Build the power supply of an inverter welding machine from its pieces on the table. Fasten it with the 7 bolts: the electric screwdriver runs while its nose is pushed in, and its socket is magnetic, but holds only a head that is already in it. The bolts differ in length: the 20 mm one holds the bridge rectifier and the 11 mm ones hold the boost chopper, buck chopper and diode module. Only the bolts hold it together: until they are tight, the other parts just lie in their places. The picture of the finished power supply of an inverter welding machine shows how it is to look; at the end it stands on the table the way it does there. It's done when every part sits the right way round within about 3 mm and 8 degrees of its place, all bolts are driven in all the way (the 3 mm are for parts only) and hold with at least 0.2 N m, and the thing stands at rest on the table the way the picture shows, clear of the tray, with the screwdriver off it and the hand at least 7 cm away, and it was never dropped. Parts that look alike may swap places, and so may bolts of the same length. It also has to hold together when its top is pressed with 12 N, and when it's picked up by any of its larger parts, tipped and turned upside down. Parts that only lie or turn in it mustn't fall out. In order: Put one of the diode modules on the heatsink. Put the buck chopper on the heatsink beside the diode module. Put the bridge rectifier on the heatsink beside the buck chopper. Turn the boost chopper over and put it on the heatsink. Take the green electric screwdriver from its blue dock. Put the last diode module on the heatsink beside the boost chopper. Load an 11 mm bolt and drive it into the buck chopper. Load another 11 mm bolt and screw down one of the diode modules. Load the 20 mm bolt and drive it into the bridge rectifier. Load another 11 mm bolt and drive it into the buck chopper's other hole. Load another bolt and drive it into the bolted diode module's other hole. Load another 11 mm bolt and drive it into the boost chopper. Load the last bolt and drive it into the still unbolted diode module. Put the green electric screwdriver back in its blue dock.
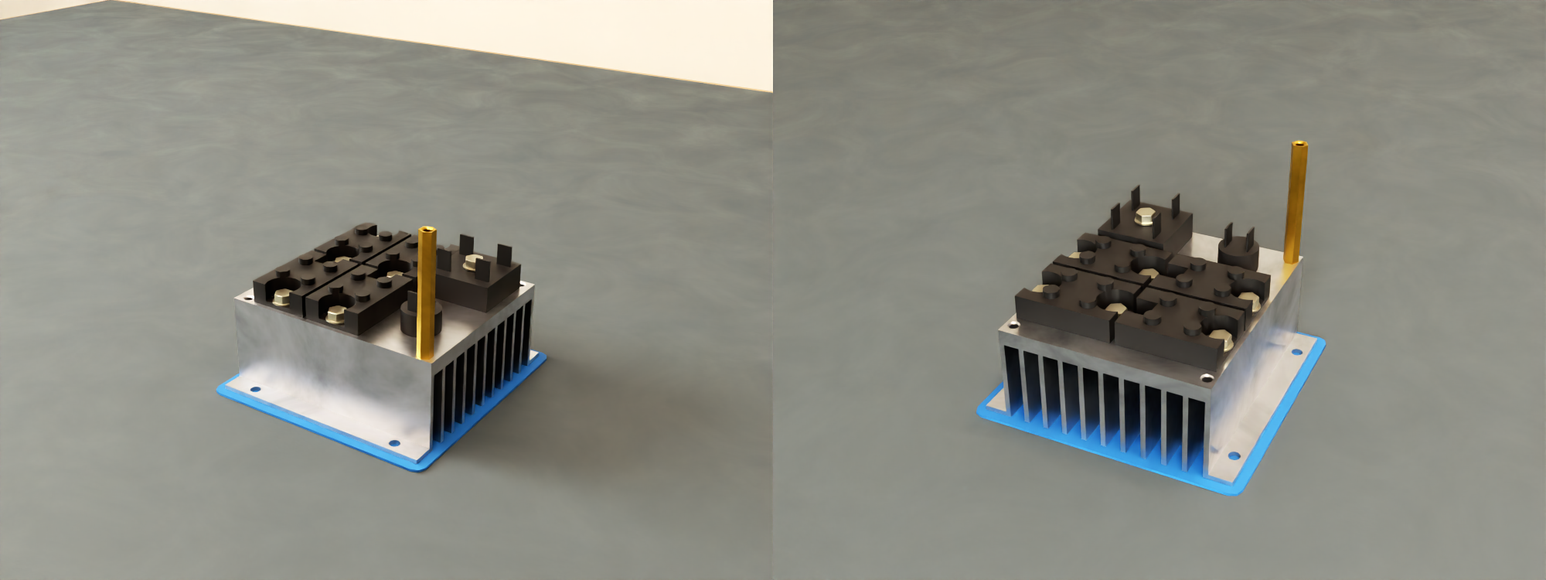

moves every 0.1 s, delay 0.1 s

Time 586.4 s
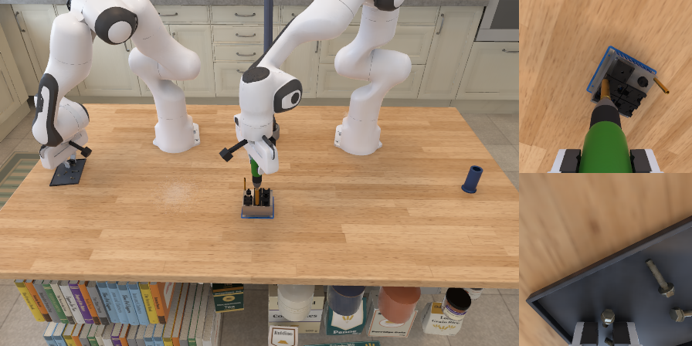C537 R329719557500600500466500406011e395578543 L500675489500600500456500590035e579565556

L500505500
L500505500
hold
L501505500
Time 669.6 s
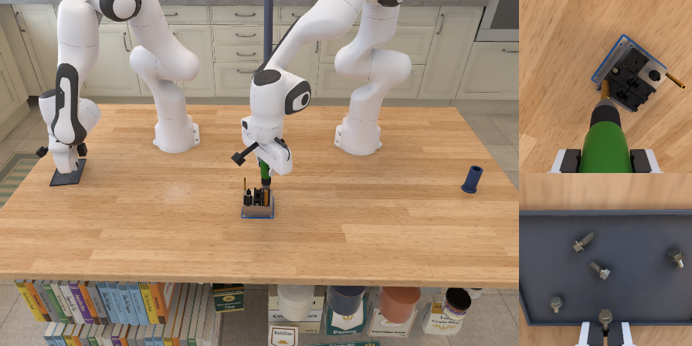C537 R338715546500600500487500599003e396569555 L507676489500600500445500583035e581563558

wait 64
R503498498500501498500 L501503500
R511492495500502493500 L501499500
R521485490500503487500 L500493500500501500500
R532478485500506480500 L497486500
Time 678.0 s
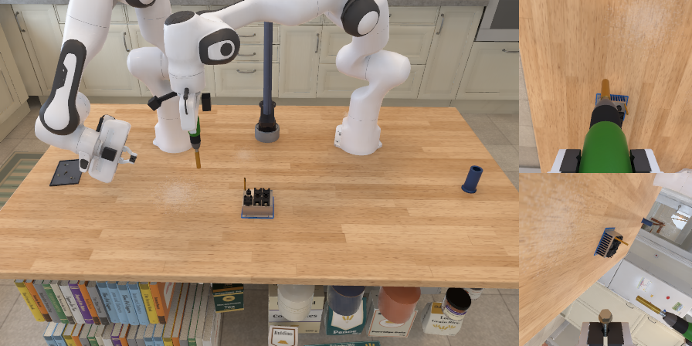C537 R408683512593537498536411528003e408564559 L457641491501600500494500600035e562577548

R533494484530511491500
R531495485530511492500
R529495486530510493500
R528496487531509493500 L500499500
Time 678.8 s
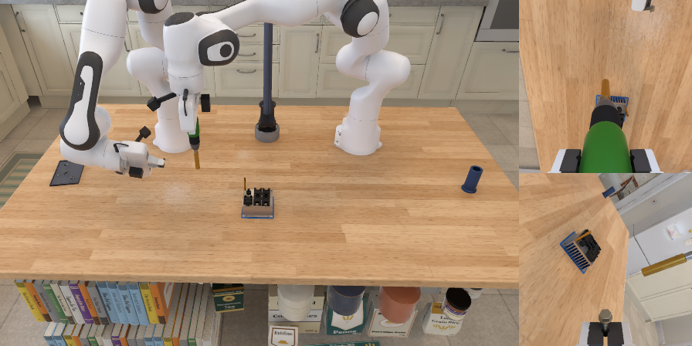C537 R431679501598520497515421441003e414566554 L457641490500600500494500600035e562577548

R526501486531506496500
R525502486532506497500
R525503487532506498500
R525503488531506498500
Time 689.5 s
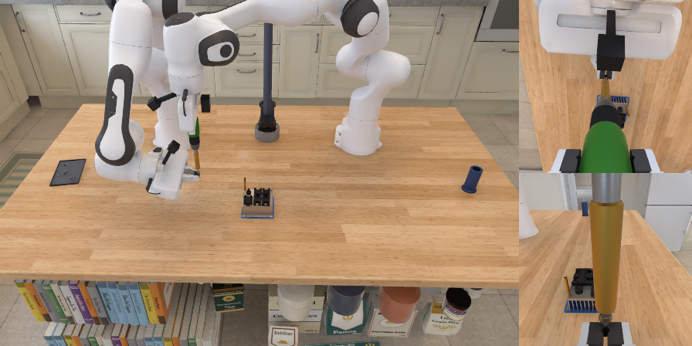C537 R458682491599515497497500400003e424570547 L457641491500600500498500600035e562577547

L501504500500511500500
L500505499500509500500
L500504500500506500500
L500502501500505500500
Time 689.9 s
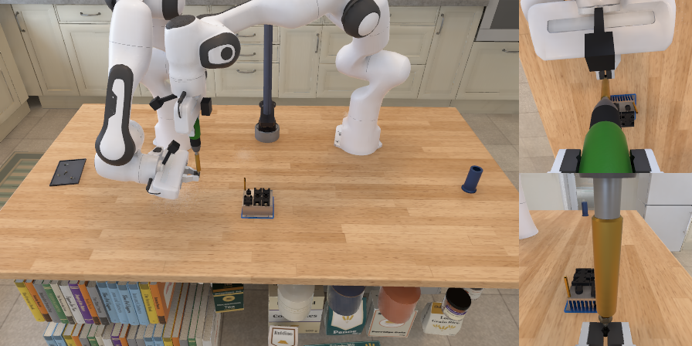C537 R458682491599515497497500400003e424570547 L457643490500600500514500599035e563577547

L500501500500507500500
L500501500500511500500
L500501500500513500500
L500501500500514500500
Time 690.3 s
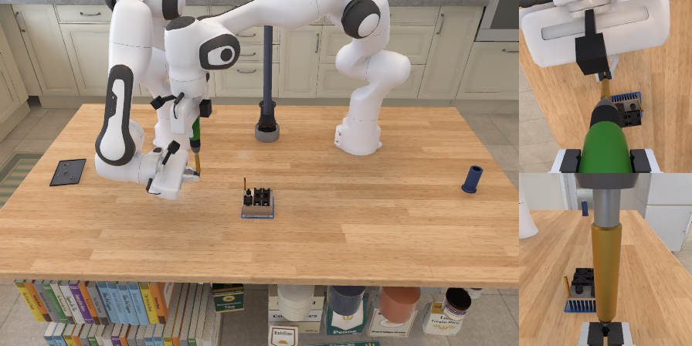C537 R458682491599515497497500400003e424570547 L457644491500600500527500596035e563577546

L500501499500514500500
L500501500500513500500
L500501500500509500500
L500501501500502500500
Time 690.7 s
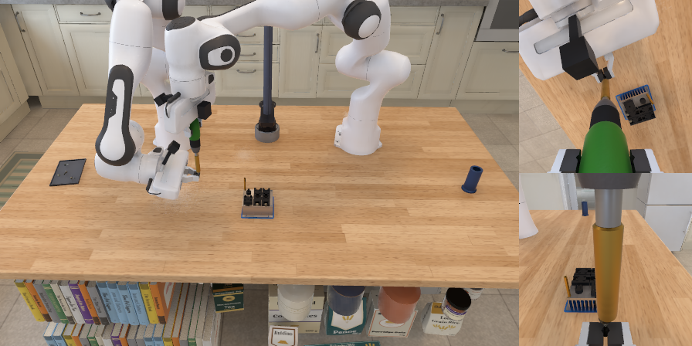C537 R458683491599515497497500400003e424570547 L457644491500600500545500589035e563577546

L500501501501496500500
L501502501501494500500
L501502500500495500500
L501499501500497500500
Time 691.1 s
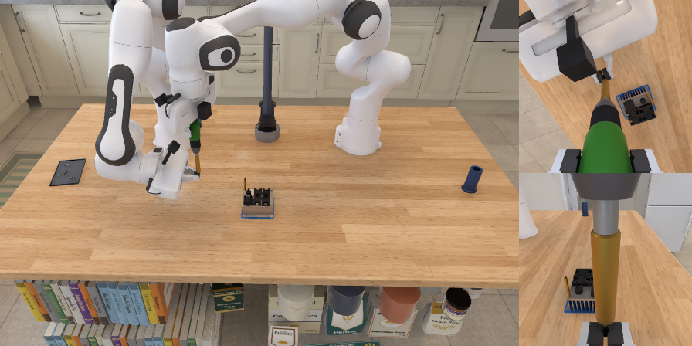C537 R458682491599515497497500400003e424570547 L457644491500600500542500591035e563577546

hold
L500499500
hold
hold
hold
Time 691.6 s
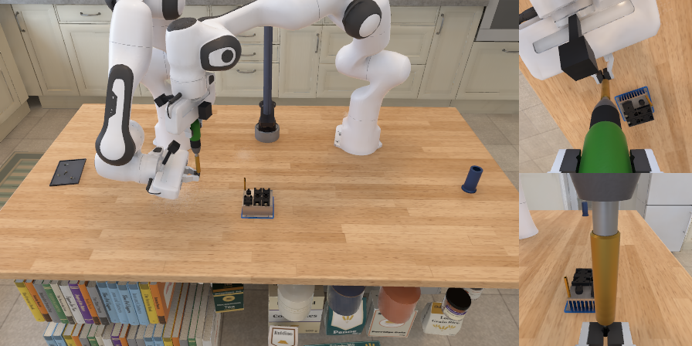C537 R458682491599515497497500400003e424570547 L457644491500600500539500592035e564577546

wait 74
R500500500500500500514
R500500500500500500510
hold
hold
hold
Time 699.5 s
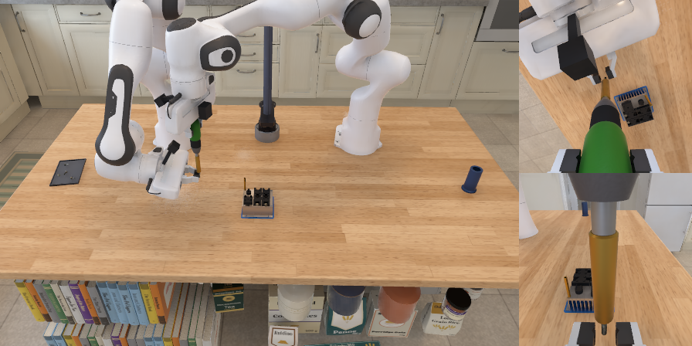C537 R458682491599515497497500400013e424570547 L458644491500600500539500592035e563577546

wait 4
R498501500 L500497500
R494501499 L501495500
R485501499501500501500 L506496501
R477502499503501502503 L513500501e511492502
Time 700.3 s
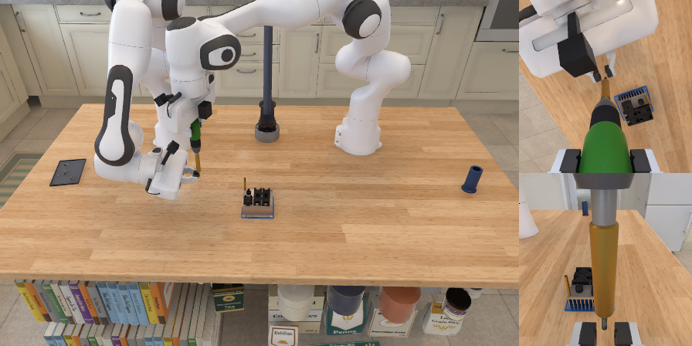C537 R456683491599515497497500400013e424570547 L458643491500600500539500592035e564576547

R468504499508502504500 L524508501
R462506500513503507500 L535516501
R456506501518504511495 L542521502
R454507504521506513500 L545523504
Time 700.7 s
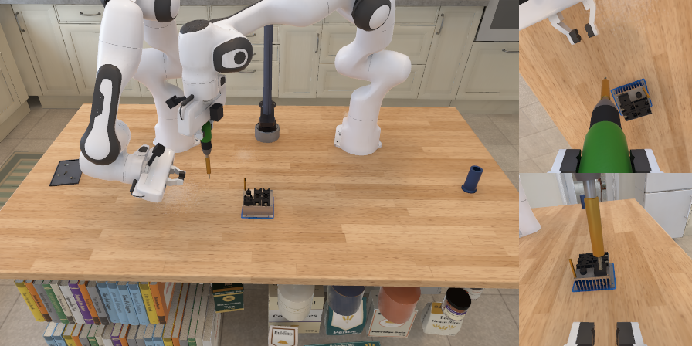C537 R444684491598521496494511401016e421570546 L467647491500600500540500592035e570571549

R451508508523507514500 L545524505
R448508512522508514500 L544523505
R448508514521509514500e494495509 L536522503
R450510515520510514500 L525521502
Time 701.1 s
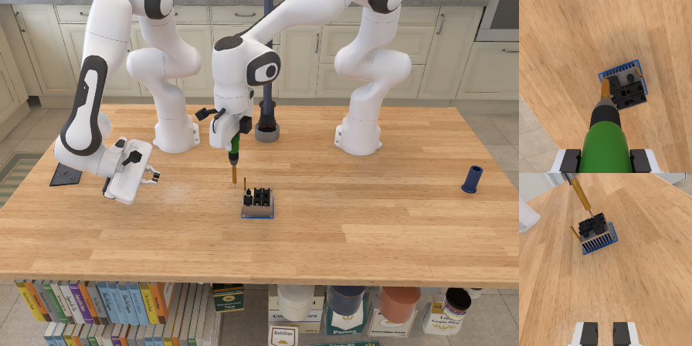C537 R420688495591542497477543413011e416567551 L488658493499600500539500592035e580564558

R453511516520511514500 L514519501
R455509516519512514500 L505514501
R456509518518512514500 L501508501
R456510520517513513500
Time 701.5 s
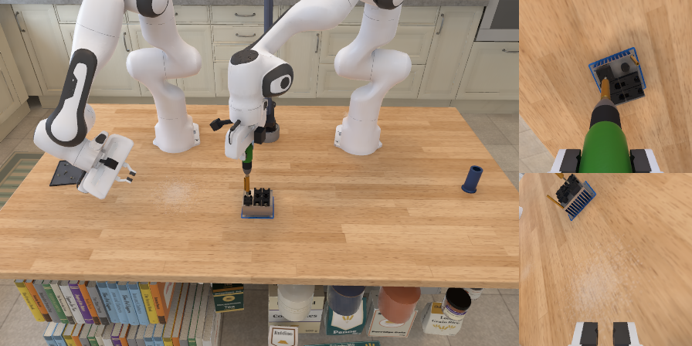C537 R400692502580560497454559434011e414566553 L493666493500600500539500592035e580564557

R455510522516514513500
R455510524515515514500e499499502
R456510525515515514500
R457511525514516513500
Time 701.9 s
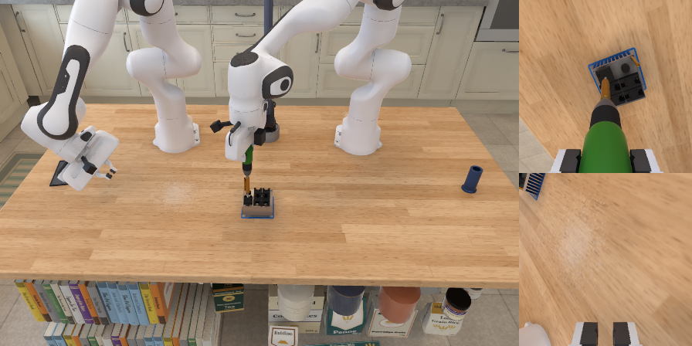C537 R384695510569572497433561458011e412566554 L493666493500600500539500592035e580564557

R457510525513517513500
R457509527513517514500
R458509528512518514500
R460509529511519514500
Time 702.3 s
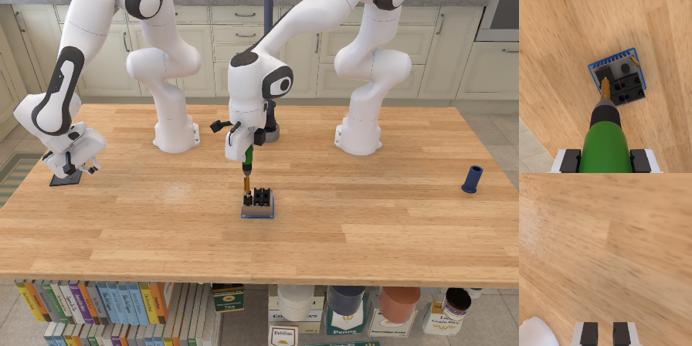C537 R363700523551586498414551493011e411567553 L493666493500600500539500592035e580564557

R461510530511520514500
R460509530510521514500
R460508532508522515500
R461507533507523515500
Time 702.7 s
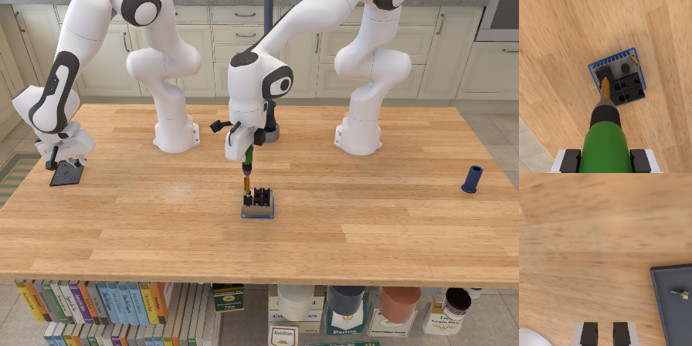C537 R346703536533594498409532527011e411570548 L493666493500600500539500592035e580564557

R464509534507524516500
R468510535506525516500e496515482
R474512534504523515500
R480513530502519513500
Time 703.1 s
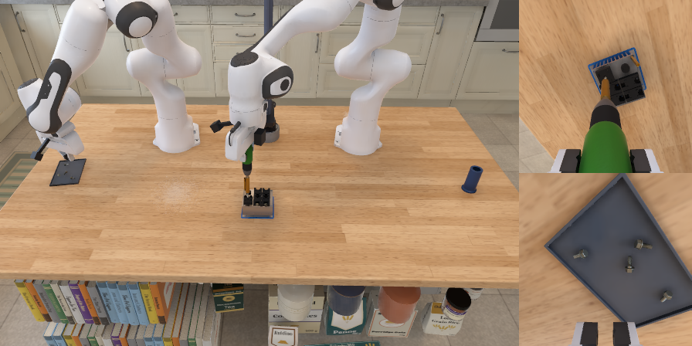C537 R332707550511599499420510560011e408575541 L493666493500600500539500592035e580564557

R487514521501513509500
R493513511500507505500
R497509504500503502500
R499504502500501501500
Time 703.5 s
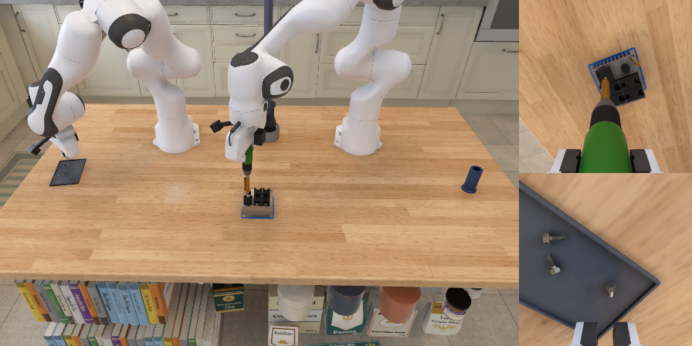C537 R327713558501600499431501572011e404579538 L493666493500600500539500592035e580564557

hold
hold
hold
hold
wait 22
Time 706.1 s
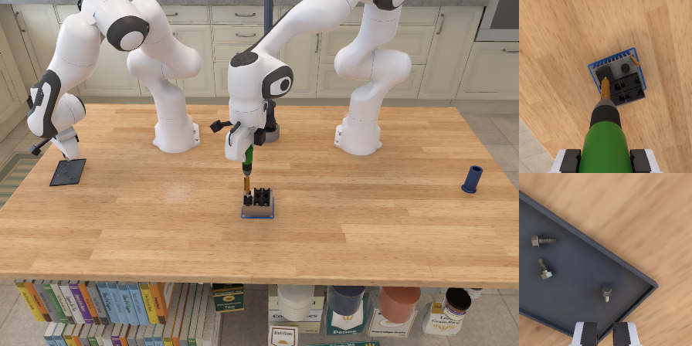C537 R327713558500600500431500573011e404579538 L493666493500600500539500592035e580564557

hold
hold
hold
hold
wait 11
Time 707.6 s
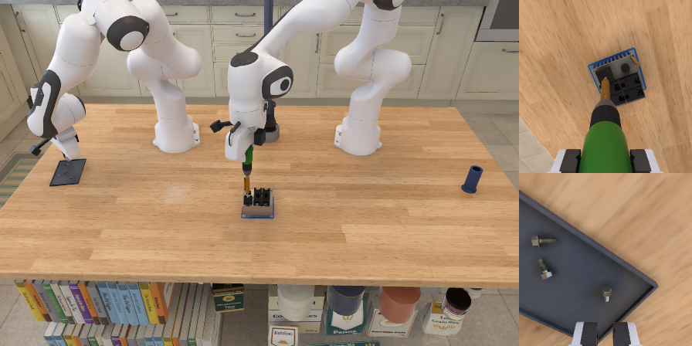C537 R327713558500600500431500573011e404579538 L493666493500600500539500592035e580564557

hold
hold
hold
hold
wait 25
